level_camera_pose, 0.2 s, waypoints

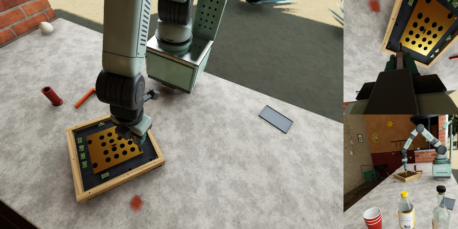R -82 457 207, 0 100 0, -88 0 47, 29. Camera 644, 5 84 54, 100 -6 0
R479614302500600500412500547029

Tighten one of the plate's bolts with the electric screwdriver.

R479615302500600500412500547000
